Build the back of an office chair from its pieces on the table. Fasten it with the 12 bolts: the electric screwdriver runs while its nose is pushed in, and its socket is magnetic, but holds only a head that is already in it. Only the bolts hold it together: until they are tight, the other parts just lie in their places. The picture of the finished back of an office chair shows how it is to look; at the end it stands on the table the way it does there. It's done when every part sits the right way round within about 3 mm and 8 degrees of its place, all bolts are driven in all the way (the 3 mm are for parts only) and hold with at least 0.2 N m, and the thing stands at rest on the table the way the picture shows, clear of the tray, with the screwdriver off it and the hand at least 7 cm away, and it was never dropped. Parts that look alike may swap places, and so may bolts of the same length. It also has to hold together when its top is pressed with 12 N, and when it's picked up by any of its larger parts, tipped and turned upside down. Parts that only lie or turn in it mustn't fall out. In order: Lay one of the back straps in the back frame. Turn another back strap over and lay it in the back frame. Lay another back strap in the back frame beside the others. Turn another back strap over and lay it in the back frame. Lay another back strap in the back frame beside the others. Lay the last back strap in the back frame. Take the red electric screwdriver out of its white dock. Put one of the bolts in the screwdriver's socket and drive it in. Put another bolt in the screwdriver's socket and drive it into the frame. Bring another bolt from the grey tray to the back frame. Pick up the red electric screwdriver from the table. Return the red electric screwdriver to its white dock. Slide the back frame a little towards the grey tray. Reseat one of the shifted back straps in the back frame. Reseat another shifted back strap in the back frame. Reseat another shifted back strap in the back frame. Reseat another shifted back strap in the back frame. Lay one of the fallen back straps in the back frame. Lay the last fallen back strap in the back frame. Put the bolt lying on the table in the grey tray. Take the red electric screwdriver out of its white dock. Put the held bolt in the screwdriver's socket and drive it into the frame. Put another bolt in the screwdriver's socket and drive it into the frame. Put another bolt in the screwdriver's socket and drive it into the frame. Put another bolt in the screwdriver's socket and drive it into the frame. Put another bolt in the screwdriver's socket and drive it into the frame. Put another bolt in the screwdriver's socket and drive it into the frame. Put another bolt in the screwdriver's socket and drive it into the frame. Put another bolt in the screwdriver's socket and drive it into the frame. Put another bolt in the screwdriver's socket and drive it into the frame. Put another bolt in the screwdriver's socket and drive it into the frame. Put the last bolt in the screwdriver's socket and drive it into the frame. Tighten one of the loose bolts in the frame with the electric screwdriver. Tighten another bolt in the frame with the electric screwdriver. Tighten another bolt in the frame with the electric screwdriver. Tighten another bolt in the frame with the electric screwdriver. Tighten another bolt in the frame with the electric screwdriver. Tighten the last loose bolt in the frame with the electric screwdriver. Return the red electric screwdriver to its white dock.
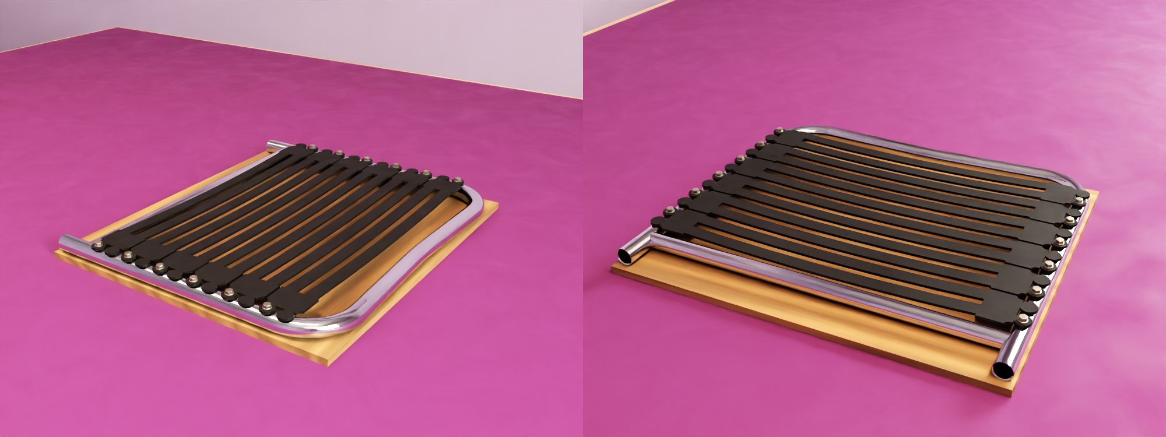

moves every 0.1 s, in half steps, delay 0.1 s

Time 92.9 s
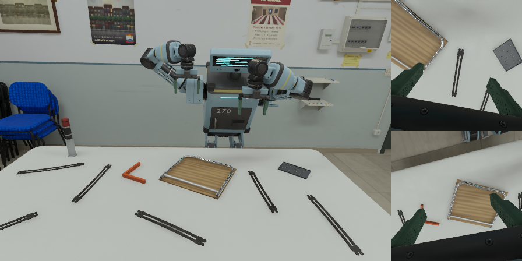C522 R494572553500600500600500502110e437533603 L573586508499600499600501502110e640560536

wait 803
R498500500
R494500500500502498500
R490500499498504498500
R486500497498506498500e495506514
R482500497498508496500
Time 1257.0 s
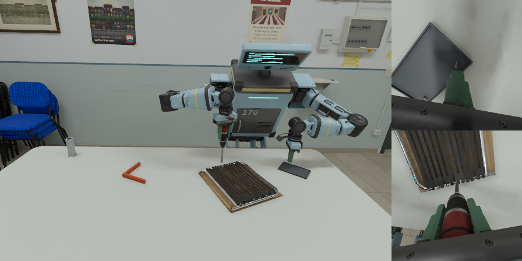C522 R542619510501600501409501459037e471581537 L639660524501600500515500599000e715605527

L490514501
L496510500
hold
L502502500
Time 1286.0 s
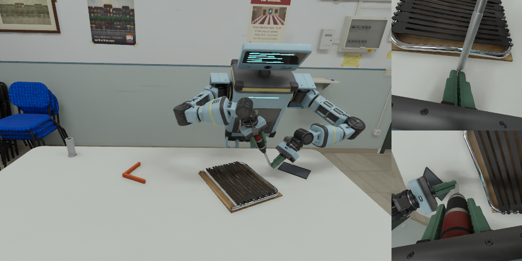C522 R584618491548586514417550474037e493591518 L605653497432571480472500596002e716610531

R506500502455420488500
R504500502455422488500
R502500502457424487500
R502500500484470495500
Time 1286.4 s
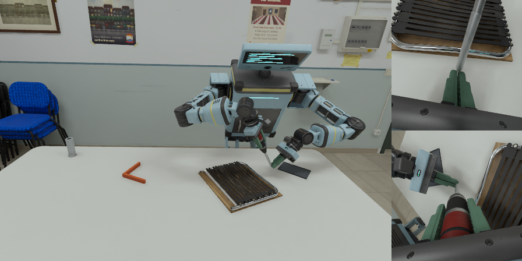C522 R586618491549586514456538418037e493593518 L605652497432571480472500596002e716610530

R500502498520534504500
R500502496539568511500
R498502498543578513500
R498504498545580512500
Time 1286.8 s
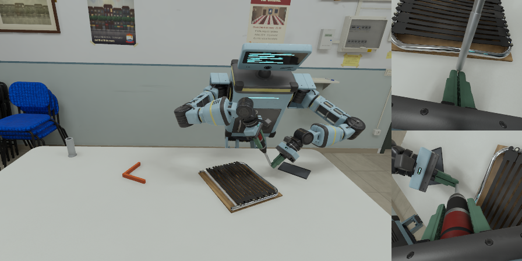C522 R585618491549586515448542426037e493593518 L605652497432571480472500596002e716610530

R496504498545580512500
R496502500545580514500e494484502
R496500502543578515500
R496500502543578515500
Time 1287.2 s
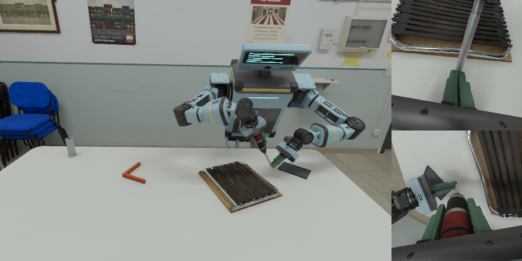C522 R584619490549586515415551486037e492591518 L604652497432570480472500596001e716610530

R498502504545576512500
R500500504519530507500
R504498504482466495500
R504498502461430489500
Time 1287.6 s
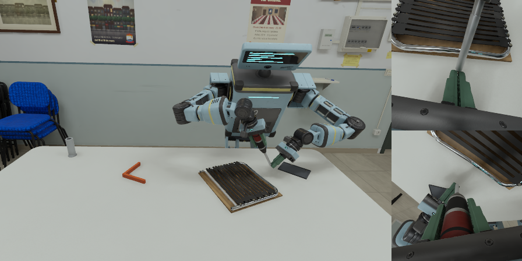C522 R584619491549586514417541537037e491589519 L604652498432570480472500596001e716610531

R504498502457420489500
R504498500457420487500
R504498500457422487500
R502498502457422487500e504502498
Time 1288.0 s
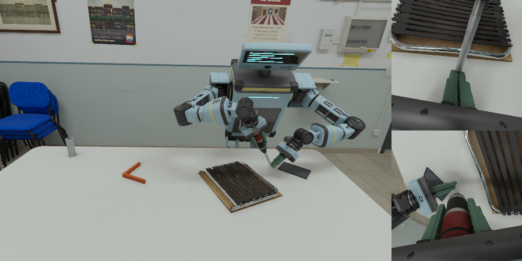C522 R585618491549586514418551473037e493592518 L605652497432570480472500596001e716610531

R500500502457422487500
R500500504455420488500
R500500504455422490500
R500500504471452494500
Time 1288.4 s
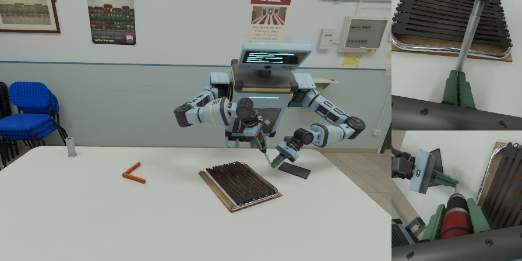C522 R586618491549586514456538418037e493593518 L605652497432570480472500596001e716610531

R500502500496490498500
R500502500506508502500
hold
hold
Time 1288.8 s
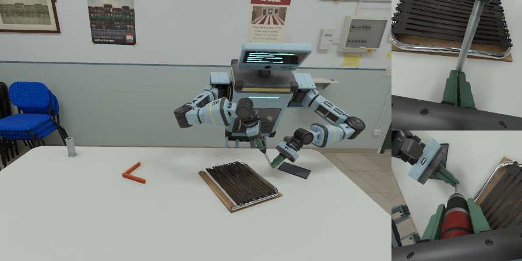C522 R586618491549586514473530409037e493594519 L605652498432571480472500596002e716610531

R502500500
hold
hold
hold
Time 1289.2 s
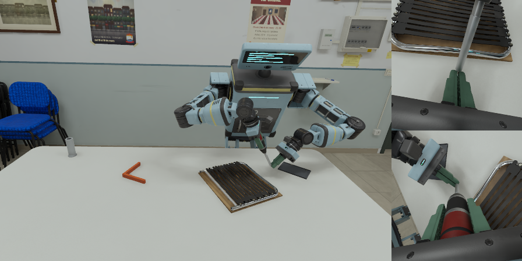C522 R586618491549586514472531409037e493594518 L605652497432571480472500596002e716610531

hold
R498496502
R494490500
R492486499
R492484499
R494486498
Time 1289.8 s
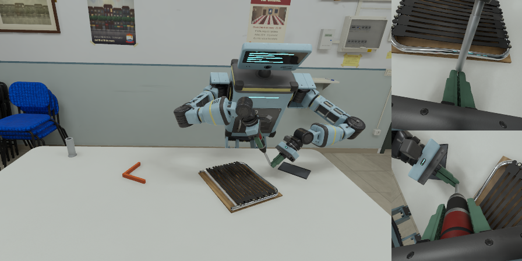C522 R585617491549586514472530409037e493593519 L604651497431570480472500596002e716610530

hold
hold
hold
hold
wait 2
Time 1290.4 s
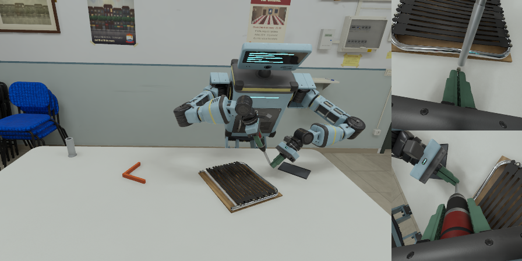C522 R584615491549586514472531409037e493592518 L605652497432570480472500596002e716610531

hold
R498498500
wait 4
R504500500500500502500
R508504499500498504500
R508506501500498504500
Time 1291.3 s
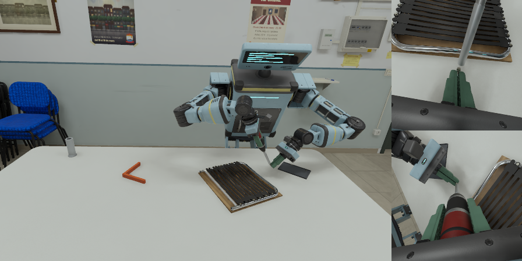C522 R585616491548586514472530409037e493592518 L605652497432570480472500596002e716610531

R506506502
R502504504
R500502504
R502502502512522503500
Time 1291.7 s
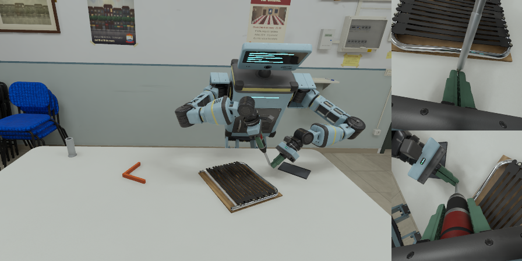C522 R586617491547587514472530409037e494593517 L605652497432570480472500596002e716610531

R502500500531554508500
R504500500541572511500
R502500500543578513500e498486498
R502500498543580513500 L498498500
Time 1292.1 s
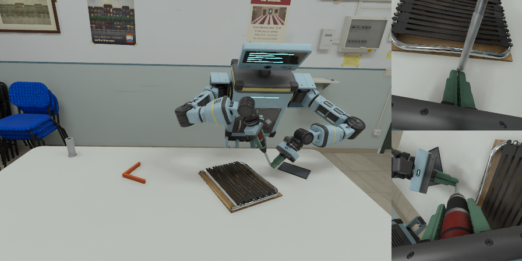C522 R586617491547587515442543431037e494592517 L605652497432571480472500596002e716610531

R500500498543580513500 L498498500
R500500498541580513500
R500500498541578513500
R500500498543578513500 L500496500
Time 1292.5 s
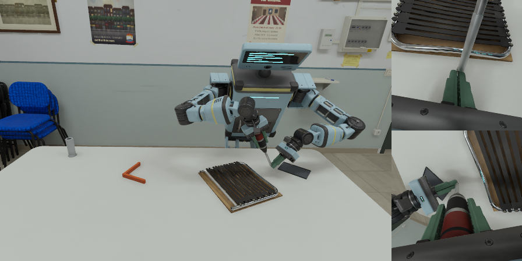C522 R585618491547587515413548493037e494589517 L605652497432570480472500596002e716610531

R500502498543580513500
R500502498519538507500 L500498500
R500500498484472495500
R502500498463432489500
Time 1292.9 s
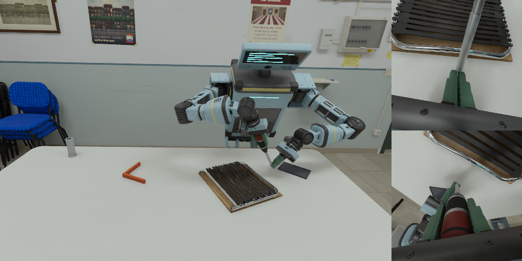C522 R585618491547587515418536545037e493588517 L605652497432571480472500596002e716610531

R502500498457422487500e502504498
R502500500457420487500
R502500502457420487500
R502498502457422485500
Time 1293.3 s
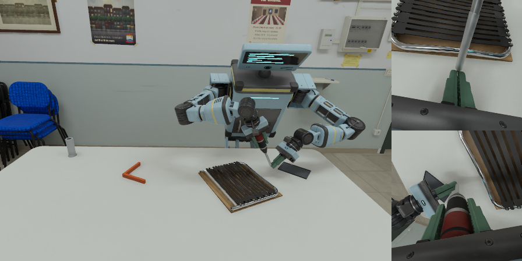C522 R585618490546587515414549484037e494590517 L605652497432570480472500596002e716610530

R500500504457420485500
R500500504457420487500
R500500504457422487500
R500498502480464496500
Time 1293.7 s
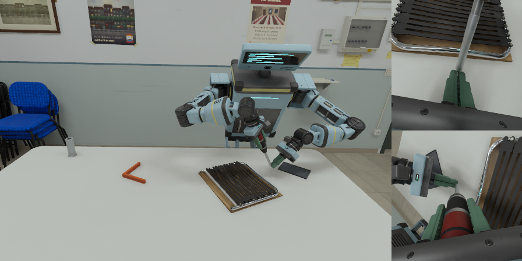C522 R586618491547587515449541424037e495592517 L605652497432570480472500596001e716610530

R500498500516528505500
R500498500537566511500e498486498
R500496498543578513500
R500496498543580513500
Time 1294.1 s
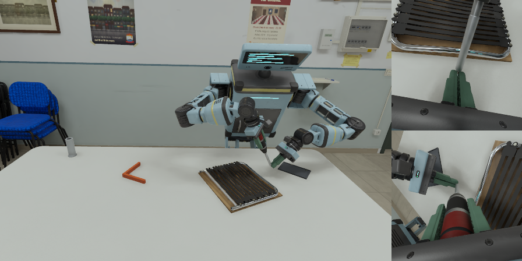C522 R586618491547587515442543430037e494592517 L605652498432570480472500596001e716610531

R498498496543580513500
R498498496543578513500 L500500500
R496496498543580513500
R496496500543580513500
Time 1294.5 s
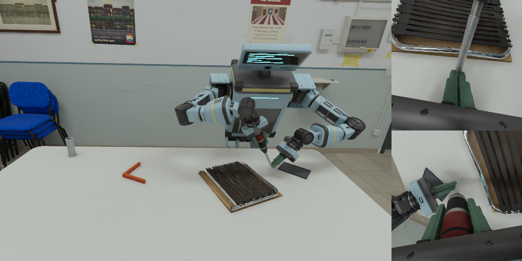C522 R585618490547587515413548492037e494590517 L605652497432570480472500596001e716610530

R498498502543578511500
R500498502529554508500
R500498502506514502500
R500498500496492498500
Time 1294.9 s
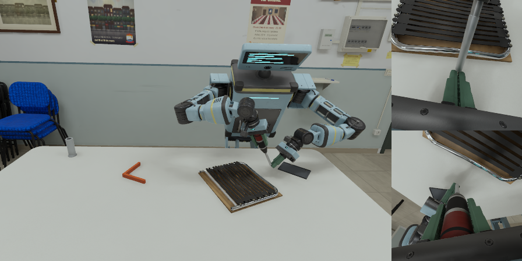C522 R585618491547587515420534550037e493588517 L605652497432570480472500596001e716610531

hold
R500498500500498498500
hold
hold
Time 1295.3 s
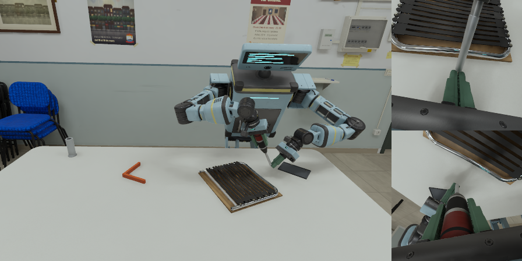C522 R585618491547587515419536546037e493589517 L605652497432570480472500596001e716610530

hold
hold
hold
hold
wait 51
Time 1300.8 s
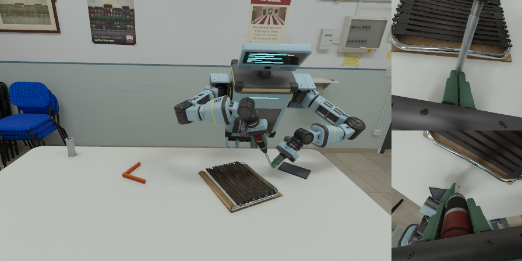C522 R585618491547587515419536546037e493589517 L605652497432570480472500596001e716610530

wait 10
L500502500500502500514
L500502500500502500509
hold
hold
